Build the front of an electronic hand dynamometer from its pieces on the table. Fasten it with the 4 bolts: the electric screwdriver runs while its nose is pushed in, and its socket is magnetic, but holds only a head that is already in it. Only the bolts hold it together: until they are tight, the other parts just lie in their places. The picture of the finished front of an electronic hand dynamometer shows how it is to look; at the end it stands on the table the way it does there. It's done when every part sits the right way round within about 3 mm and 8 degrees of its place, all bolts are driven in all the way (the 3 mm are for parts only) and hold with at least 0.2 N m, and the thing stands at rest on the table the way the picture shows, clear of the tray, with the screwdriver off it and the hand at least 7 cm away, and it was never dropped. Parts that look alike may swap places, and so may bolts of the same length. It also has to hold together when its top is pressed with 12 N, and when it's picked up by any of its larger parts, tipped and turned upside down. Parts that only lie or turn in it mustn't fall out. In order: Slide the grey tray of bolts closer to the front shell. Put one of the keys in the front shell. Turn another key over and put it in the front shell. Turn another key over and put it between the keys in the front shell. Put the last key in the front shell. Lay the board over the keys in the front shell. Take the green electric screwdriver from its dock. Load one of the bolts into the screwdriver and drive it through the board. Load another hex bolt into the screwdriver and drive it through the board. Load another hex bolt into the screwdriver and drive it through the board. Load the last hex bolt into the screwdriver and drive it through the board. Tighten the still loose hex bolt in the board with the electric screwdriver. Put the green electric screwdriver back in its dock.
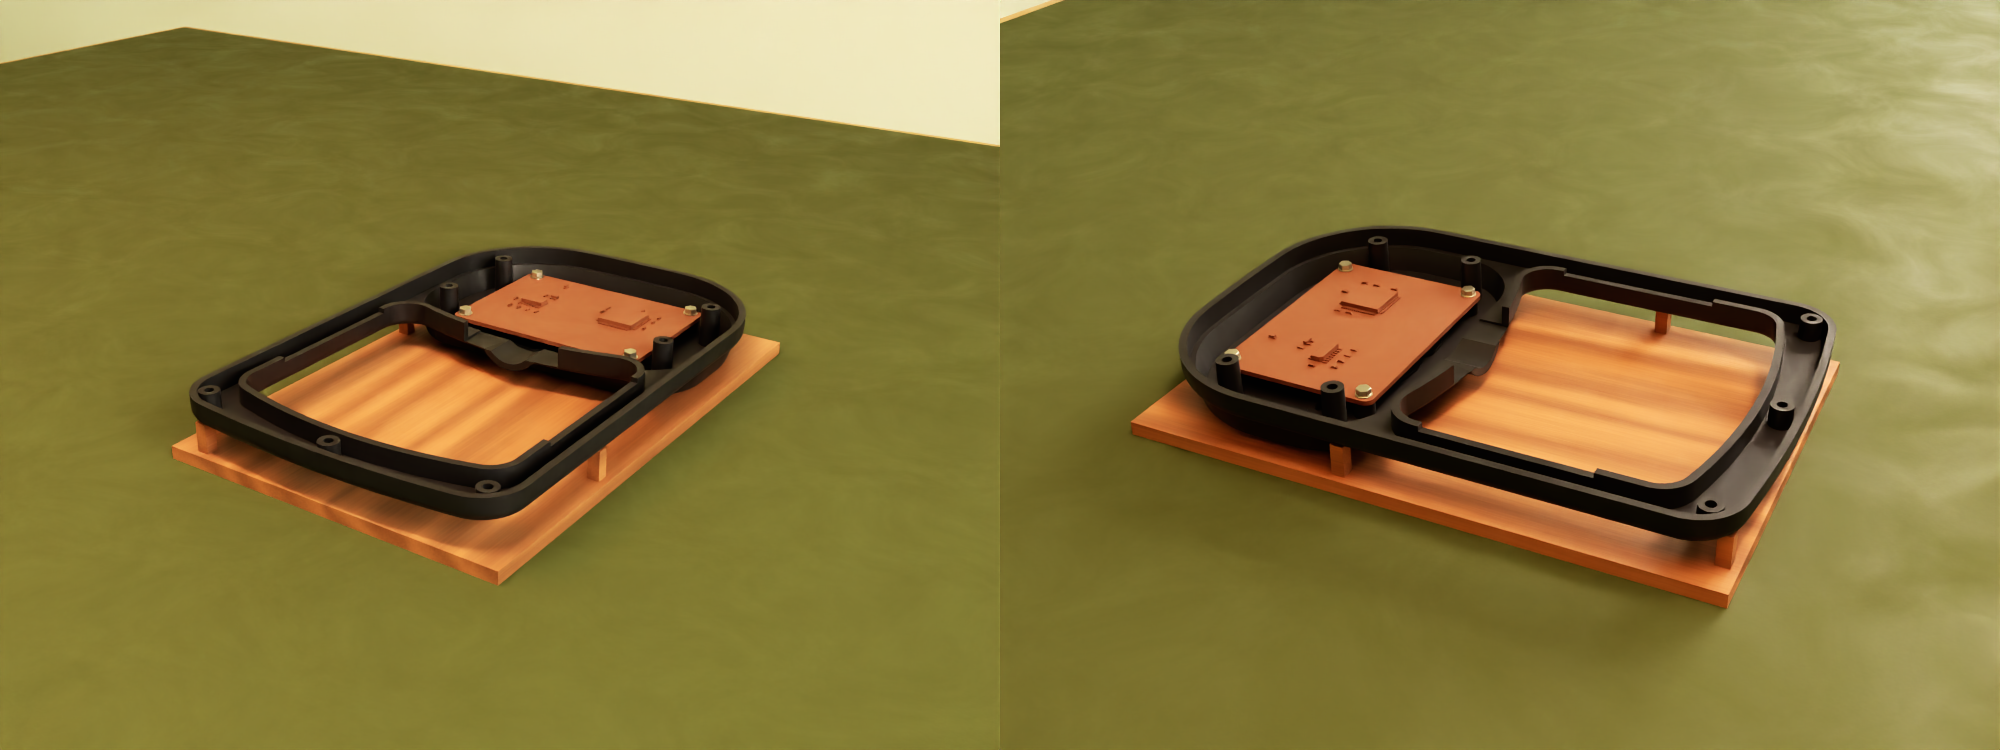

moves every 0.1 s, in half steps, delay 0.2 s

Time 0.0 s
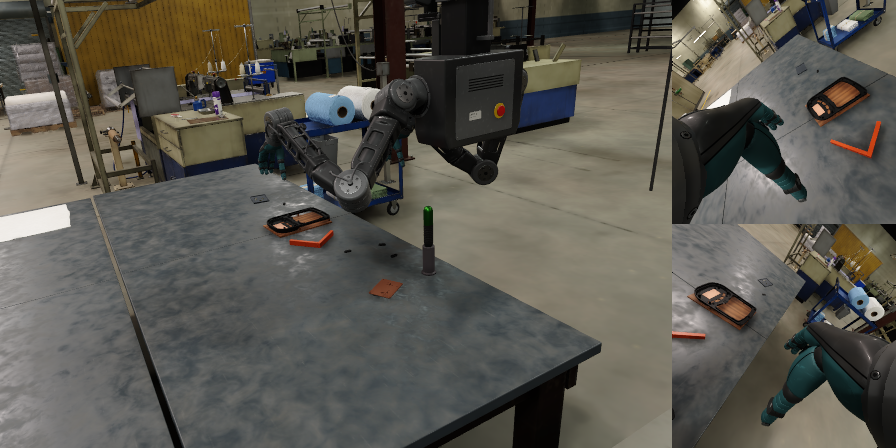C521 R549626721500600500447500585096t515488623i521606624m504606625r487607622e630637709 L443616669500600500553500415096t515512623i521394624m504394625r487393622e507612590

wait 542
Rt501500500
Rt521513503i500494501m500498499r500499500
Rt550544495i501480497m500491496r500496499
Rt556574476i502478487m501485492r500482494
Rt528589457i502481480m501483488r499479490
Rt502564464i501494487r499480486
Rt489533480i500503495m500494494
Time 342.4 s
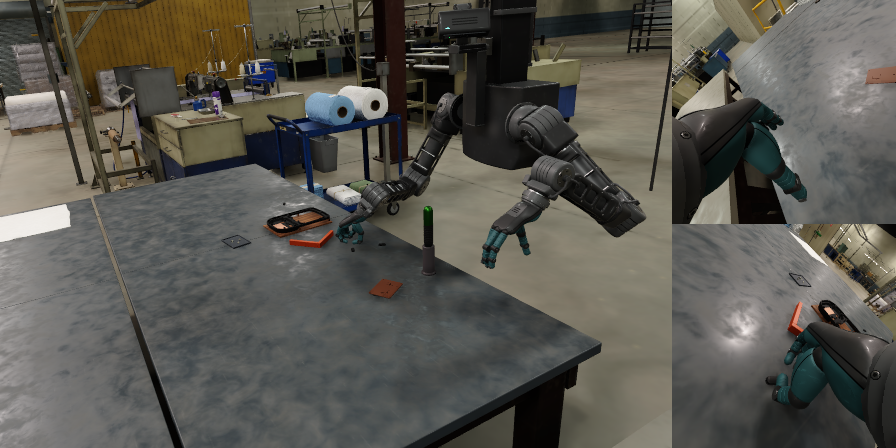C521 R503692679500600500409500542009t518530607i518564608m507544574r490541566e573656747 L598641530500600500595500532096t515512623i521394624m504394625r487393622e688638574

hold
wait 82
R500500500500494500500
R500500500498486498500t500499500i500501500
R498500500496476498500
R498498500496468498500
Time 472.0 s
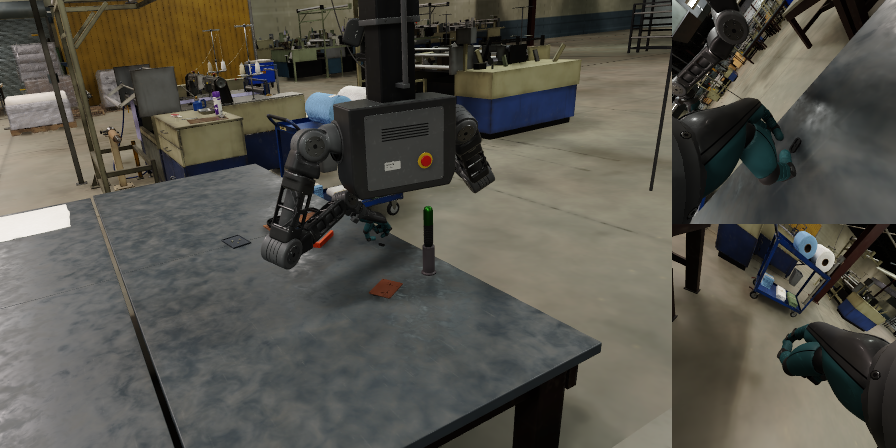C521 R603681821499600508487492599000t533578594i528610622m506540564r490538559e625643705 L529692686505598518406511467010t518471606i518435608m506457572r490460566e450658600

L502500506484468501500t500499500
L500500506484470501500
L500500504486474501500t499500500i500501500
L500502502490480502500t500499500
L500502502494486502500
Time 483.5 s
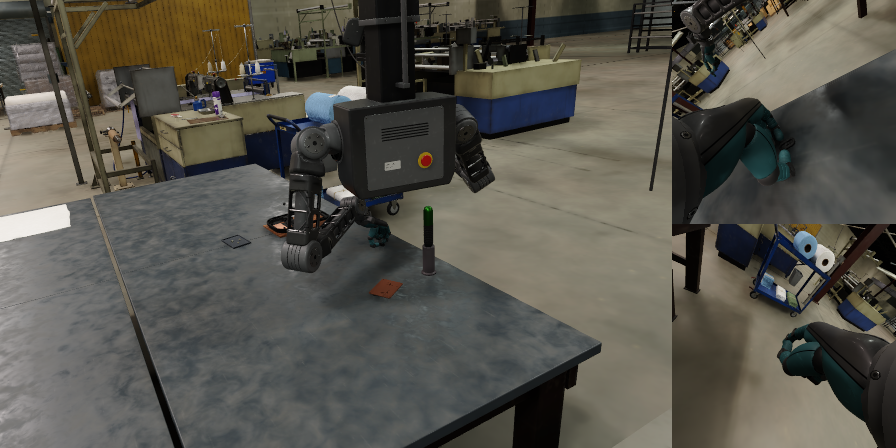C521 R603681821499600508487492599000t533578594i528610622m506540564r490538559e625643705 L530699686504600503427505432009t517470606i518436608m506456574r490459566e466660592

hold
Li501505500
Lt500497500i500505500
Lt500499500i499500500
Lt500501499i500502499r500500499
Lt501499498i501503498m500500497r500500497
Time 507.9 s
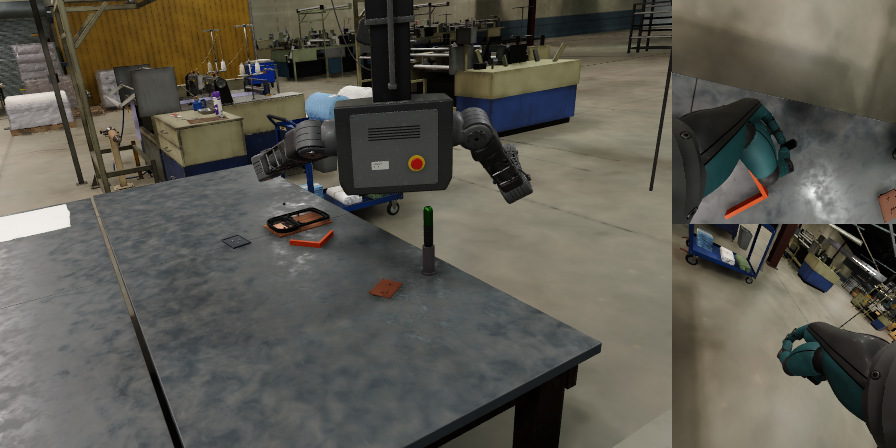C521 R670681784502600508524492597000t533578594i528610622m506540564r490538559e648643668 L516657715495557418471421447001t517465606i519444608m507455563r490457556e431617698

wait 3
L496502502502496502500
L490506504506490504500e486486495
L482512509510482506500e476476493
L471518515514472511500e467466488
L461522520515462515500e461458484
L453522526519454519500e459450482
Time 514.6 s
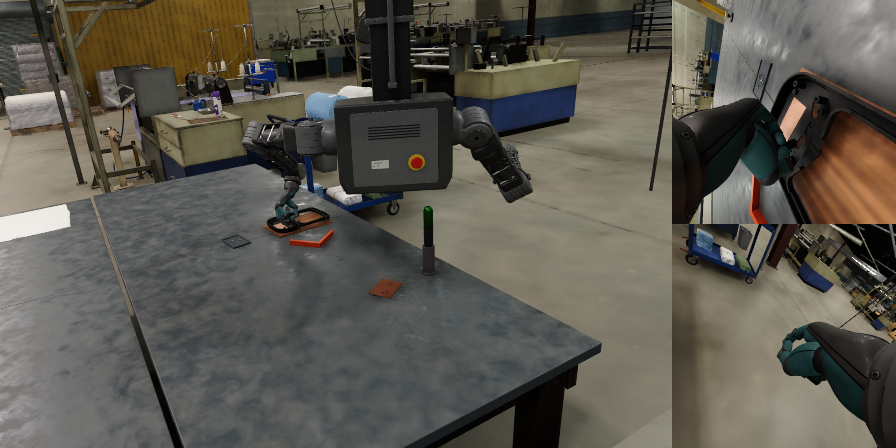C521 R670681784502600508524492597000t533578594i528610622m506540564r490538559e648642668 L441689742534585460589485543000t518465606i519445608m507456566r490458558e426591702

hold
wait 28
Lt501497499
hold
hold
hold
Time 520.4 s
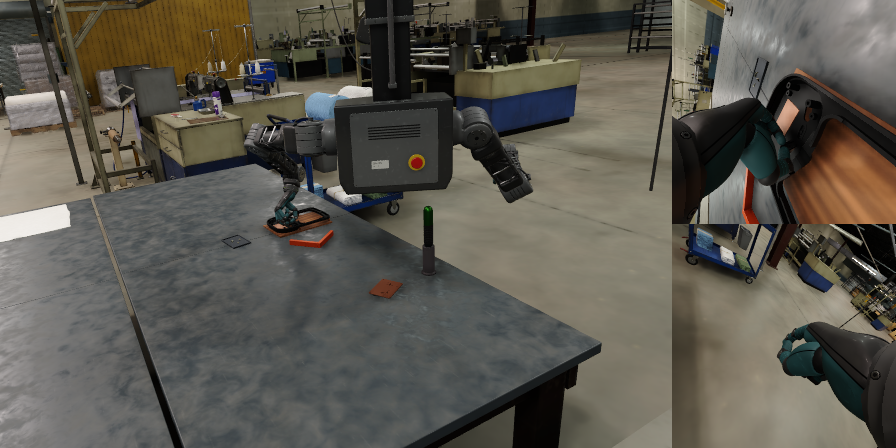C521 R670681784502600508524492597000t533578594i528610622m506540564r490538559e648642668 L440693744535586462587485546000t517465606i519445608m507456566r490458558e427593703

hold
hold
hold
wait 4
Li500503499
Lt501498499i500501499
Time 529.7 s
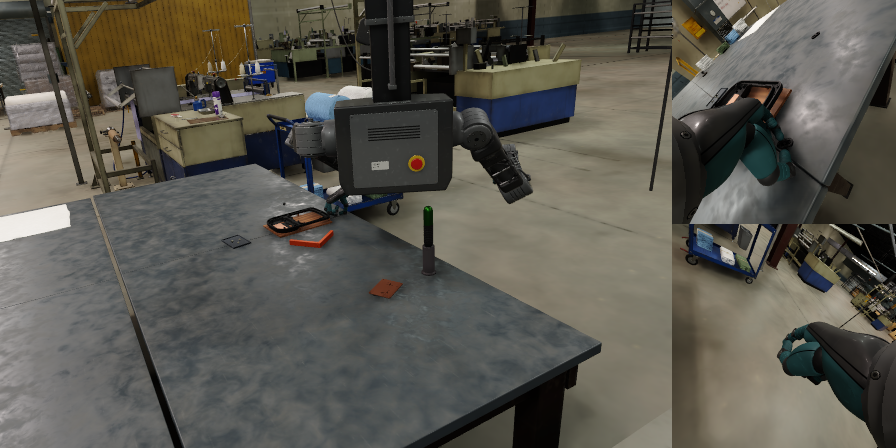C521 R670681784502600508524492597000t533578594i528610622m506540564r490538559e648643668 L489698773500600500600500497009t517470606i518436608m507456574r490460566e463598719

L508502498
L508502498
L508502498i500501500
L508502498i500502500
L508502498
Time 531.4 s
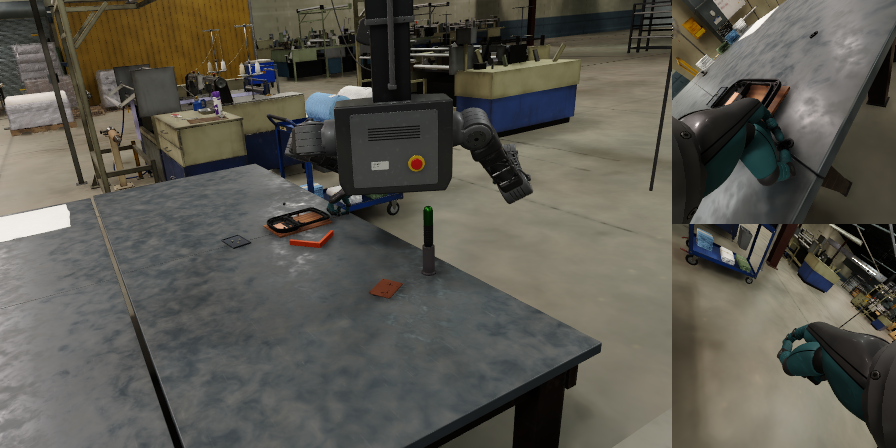C521 R670681784502600508524492597000t533578594i528610622m506540564r490538559e648643668 L492698773500600500600500497008t517470606i518437608m507456574r490460566e461605717

L491478488
L489480483
L489486481
L493492488
hold
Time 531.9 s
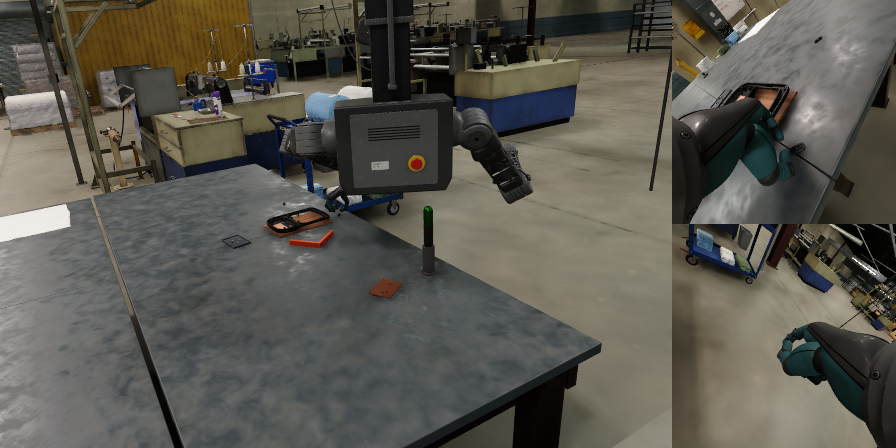C521 R670681784502600508524492597000t533578594i528610622m506540564r490538559e648643668 L490693771500600500600500496009t517470606i518436608m507456574r490460566e457602717

L500500500
hold
hold
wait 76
L502498502500504502500
L506498504500506502500
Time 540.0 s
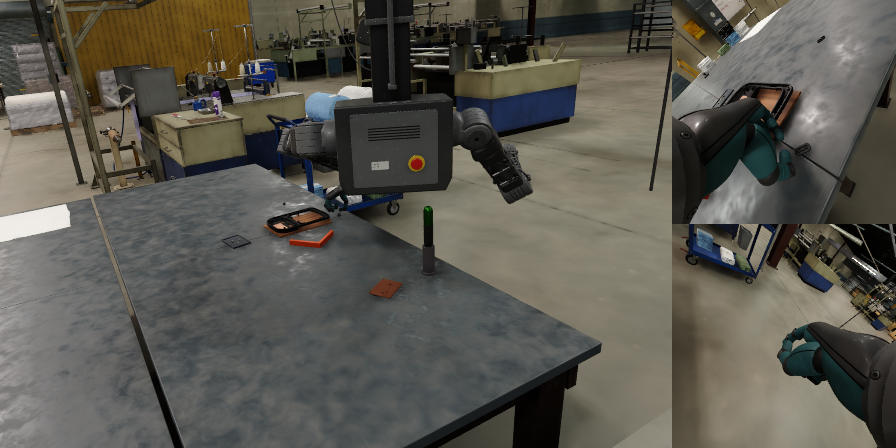C521 R670681784502600508524492597000t533578594i528610622m506540564r490538559e648643668 L489692769500600500600500496009t517470606i518436608m507456574r490460566e455602716

L510496504500508500500
L508498502500506500500
L506498502500504500500
hold
hold
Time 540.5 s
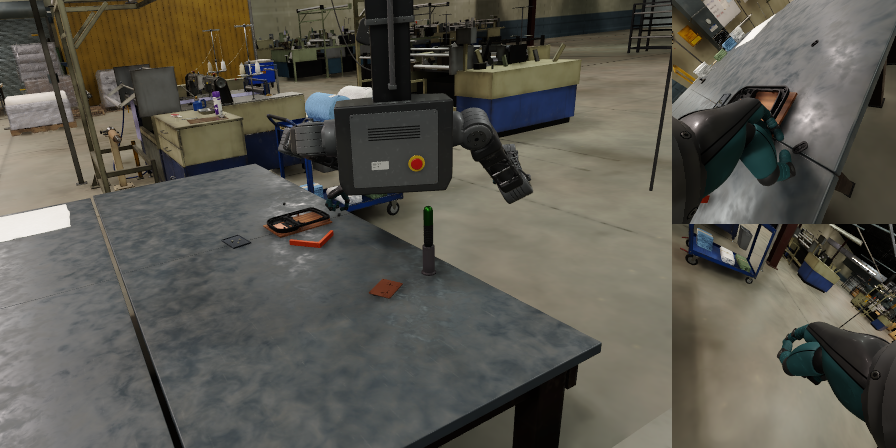C521 R670681784502600508524492597000t533578594i528610622m506540564r490538559e648643668 L491692770499600500600501491009t517470606i518436608m507456574r490460566e456601717

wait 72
L500504502502502502500
L500508504
L502510506500500504500
L500510508500500504500
L500510506502500504500
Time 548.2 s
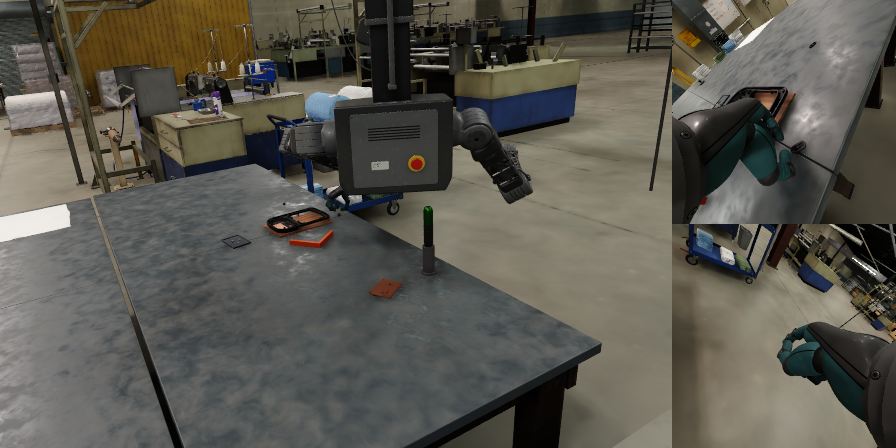C521 R670681784502600508524492597000t533578594i528610622m506540564r490538559e648643668 L491693771498600501599502490009t517470606i518436608m507456574r490460566e456602717

L500510504502500504500
L502510504
L500512504
L500512502
L500510500
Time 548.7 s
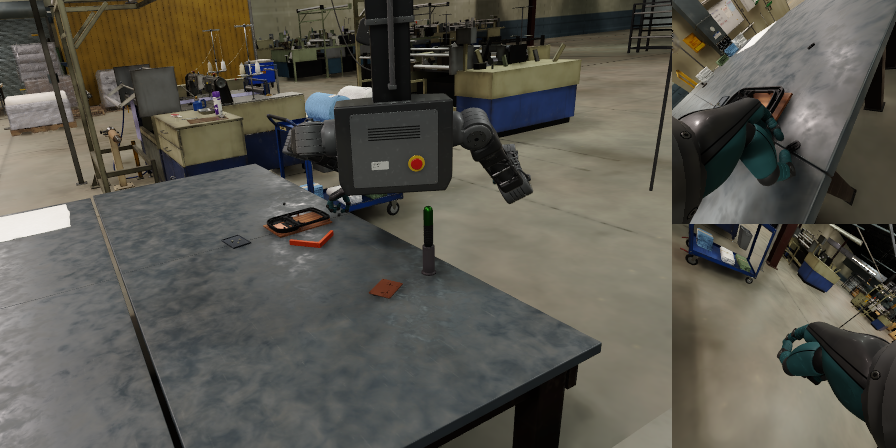C521 R670681784502600508524492597000t533578594i528610622m506540564r490538559e648643668 L491695772495600501599505490009t517470606i518436608m507456574r490460566e460604717

L500508500
L500508502
L500506502
L500504500
L500504498
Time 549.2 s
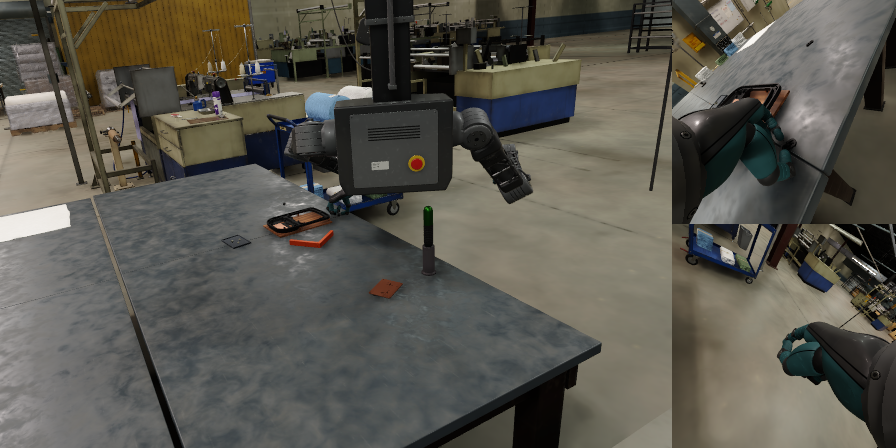C521 R670681784502600508524492597000t533578594i528610622m506540564r490538559e648643668 L491698773495600501599505490009t517470606i518436608m507456574r490460566e461605717

L500506498
L500506500
L500500500
hold
Lt501500501
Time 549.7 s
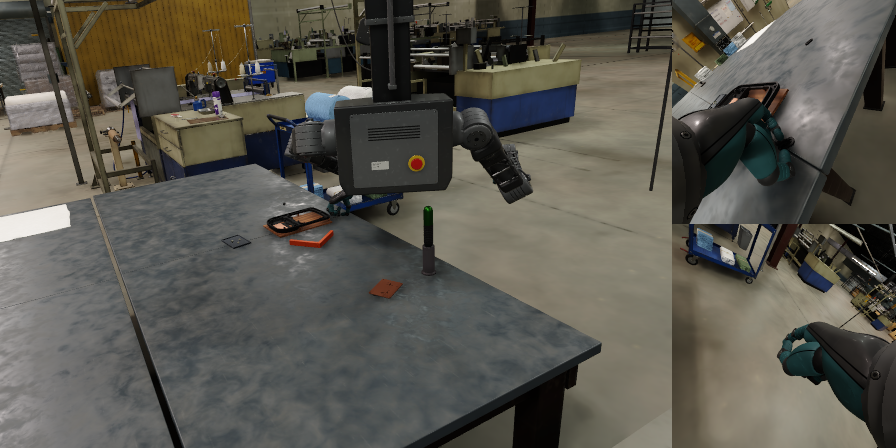C521 R670681784502600508524492597000t533578594i528610622m506540564r490538559e648643668 L491699773495600501599505490008t517470606i518436608m507456574r490460566e461606717

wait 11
Lt500495500i500505500
hold
Li501505500
Li501505500
Lt500502499i500502499
L500502500t500499498i500503497m500500498r500500498
Li500502498m500500497r500500497
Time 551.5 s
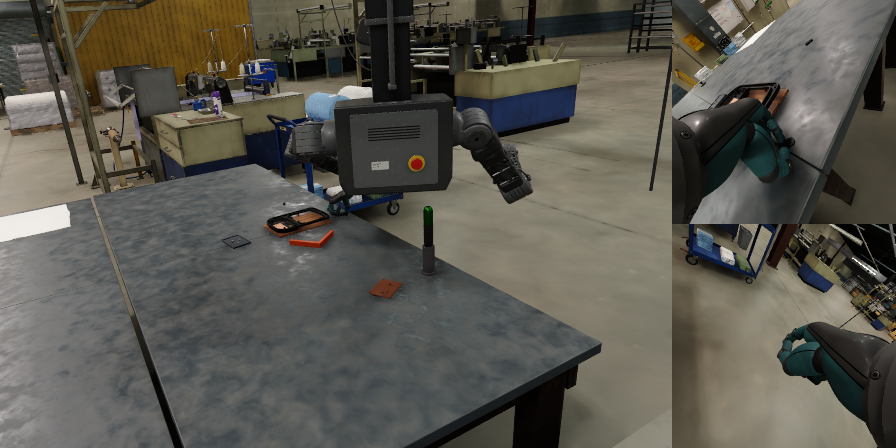C521 R670681784502600508524492597000t533578594i528610622m506540564r490538559e648643668 L491698773495600501599505490002t517465607i518441608m507456574r490460566e461606717

Lt501496499i501503499m500500497
Lm500500497r500500497
Lm500500497r500500497
Lm500500497
Lm500500497r500499498
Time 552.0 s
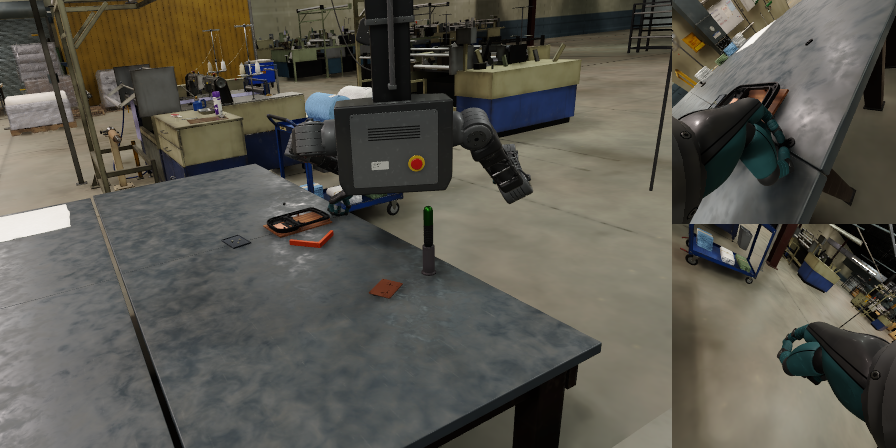C521 R670681784502600508524492597000t533578594i528610622m506540564r490538559e648643668 L491699773495600501599505490001t518466605i519442607m507456570r490460563e461606717

Lr500499498
hold
Lr500499499
Lr500499499
Lm500499499
hold
L500498500
L500494500
L500490500i500504499
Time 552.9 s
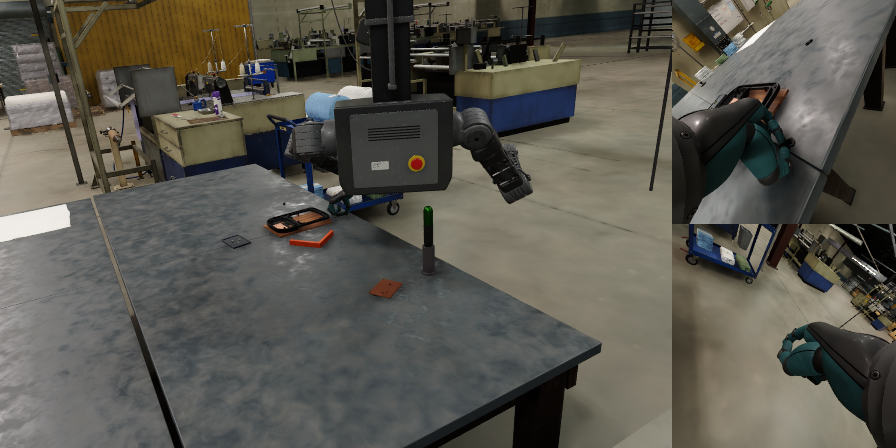C521 R670681784502600508524492597000t533578594i528610622m506540564r490538559e648643668 L491698773495600501599505490002t518465606i519442607m507455566r490458558e461606717

L500484500t500497499
L502476500
L502474500
L500484500
Lt501496498i501504498
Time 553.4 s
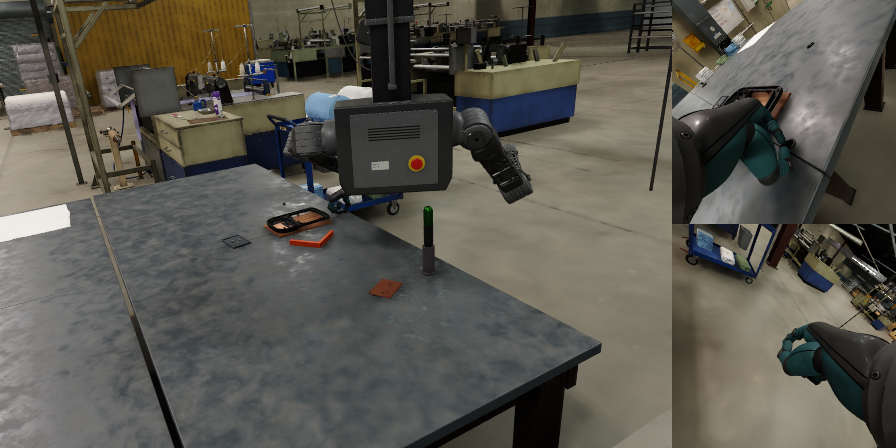C521 R670681784502600508524492597000t533578594i528610622m506540564r490538559e648643668 L491695772495600501599505490001t518465606i518443608m507455565r490458558e460604717

L500500500
hold
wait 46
Lt501496499
hold
hold
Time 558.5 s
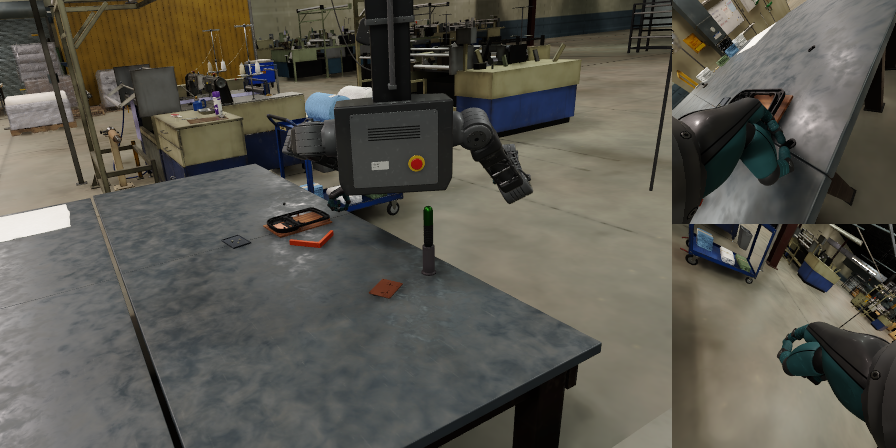C521 R670681784502600508524492597000t533578594i528610622m506540564r490538559e648643668 L491693773495600501599505490001t518465606i519443608m507455565r490458558e459603717

L500492500
L498474498
L490460494498498500500
L471460487492492496500
L449468476486486493500e447476487
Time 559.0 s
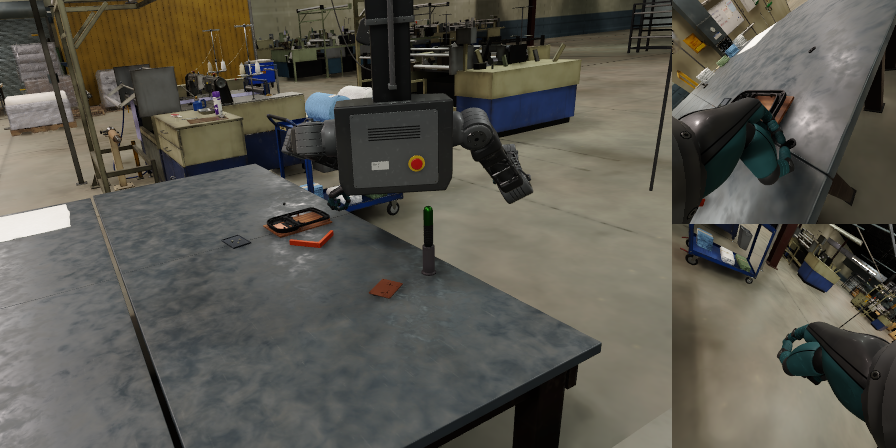C521 R670681784502600508524492597000t533578594i528610622m506540564r490538559e648643668 L491691772495600501599505490001t518465607i519443608m507455565r490458558e458602717

L432480463480482489500
L422490456479478487500
L418494454477476487500
L416494454475476487500e437492467
L418494456477478487500
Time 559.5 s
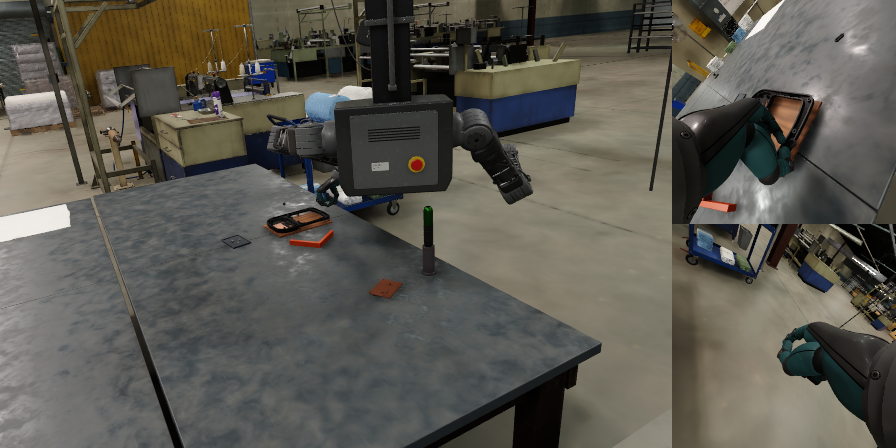C521 R670681784502600508524492597000t533578594i528610622m506540564r490538559e648643668 L478684765503599489600497503001t518465607i519443608m507455565r490458558e444597713

L416496456477478487500
L418498454477476487500
L418498456477476487500
L422498458477478487500e463496468
L430506461479480487500
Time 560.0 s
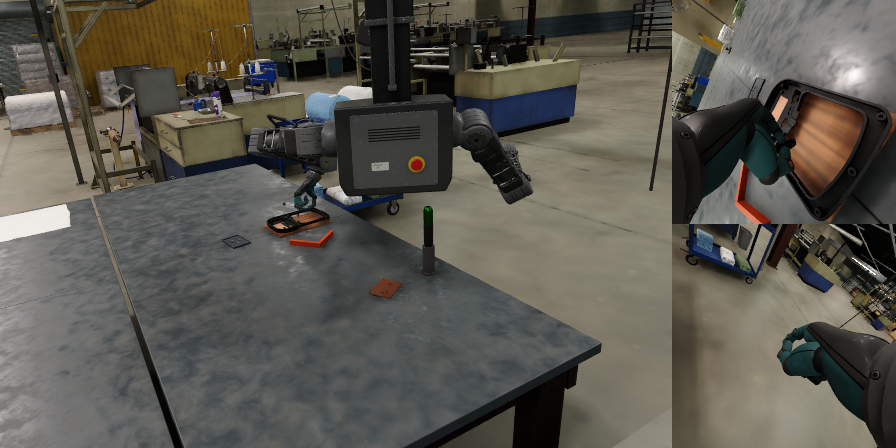C521 R670681784502600508524492597000t533578594i528610622m506540564r490538559e648643668 L457682752519594471596488525001t518465607i519443608m507455565r490458558e428596703

L445520469484484491500
L465534478490490496500
L484536489
L496530498
L500516502
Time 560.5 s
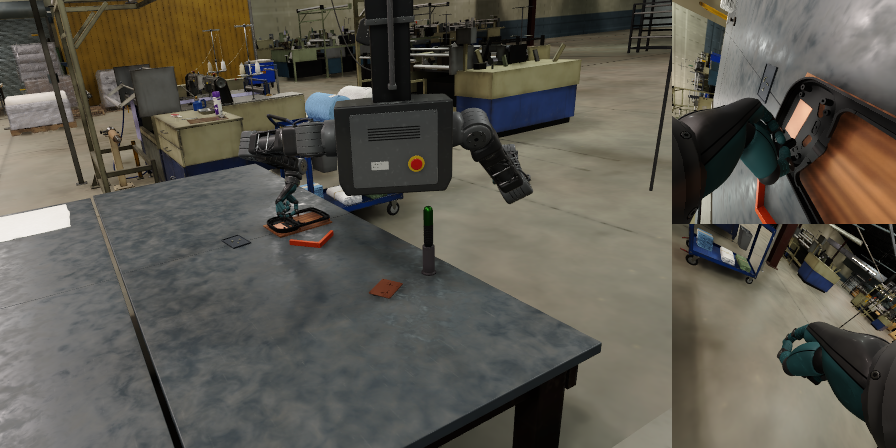C521 R670681784502600508524492597000t533578594i528610622m506540564r490538559e648643668 L442684743533586461590485542001t518465607i519443608m507455565r490458558e421598697

Lt500496498
Li500503499
hold
hold
hold
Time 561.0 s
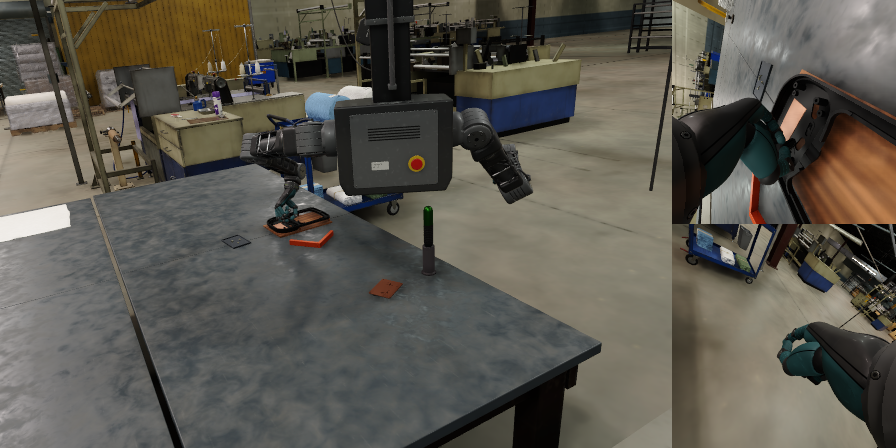C521 R670681784502600508524492597000t533578594i528610622m506540564r490538559e648643668 L441689743533586460589485543001t518465607i519443608m507455565r490458558e422600697

hold
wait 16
Li501504498
hold
hold
hold
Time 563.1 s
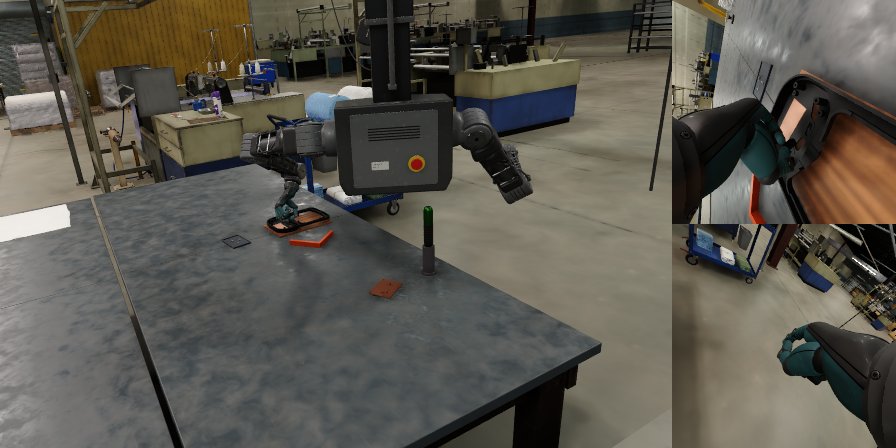C521 R670681784502600508524492597000t533578594i528610622m506540564r490538559e648643668 L441689743533586460589485543000t518465607i519443608m507455565r490458558e422600697

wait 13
Lt501496498
hold
hold
hold
hold
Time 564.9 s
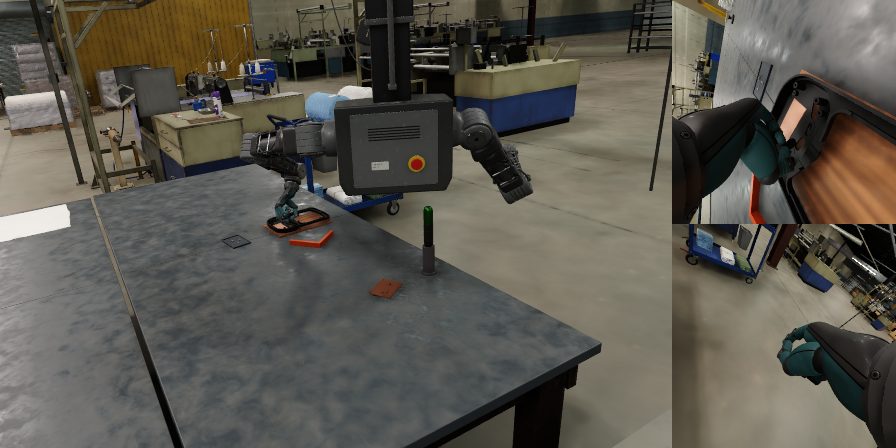C521 R670681784502600508524492597000t533578594i528610622m506540564r490538559e648643668 L441689743533586460589485543000t518465607i519443608m507455565r490458558e422600697

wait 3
L500502500
L500508500500502500500
L502514500498504498500
L502514500498504498500
L500510500
L498506502
L498506504
